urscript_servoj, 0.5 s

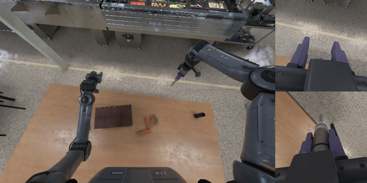R joints 95 32 -123 62 -64 18 70, 609 -335 303, 1 2 -100, 80 -60 0, 34. L joints 5 12 -1 105 -1 -55 3, 622 316 328, 82 11 -57, 1 -98 -17, 50. Torso joints 599. Base. Head 0 68. Camera 217 0 946, 37 0 -93, 0 -100 0
servoj([1.6616, 0.5511, -2.1498, 1.0758, -1.1095, 0.3183, 1.2237]) # right
rq_move(164) # right
servoj([0.0953, 0.2048, -0.0183, 1.8283, -0.0141, -0.9653, 0.0452]) # left
rq_move(120) # left
set_torso([0.599])
set_base([0.000, 0.000, 0.0000])
set_head([0.0009, 1.1863])

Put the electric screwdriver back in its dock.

servoj([1.6624, 0.5490, -2.1500, 1.0748, -1.1120, 0.3192, 1.2238]) # right
rq_move(255) # right
servoj([0.0942, 0.2041, -0.0134, 1.8290, -0.0214, -0.9642, 0.0468]) # left
set_base([-0.012, -0.001, -0.1371])
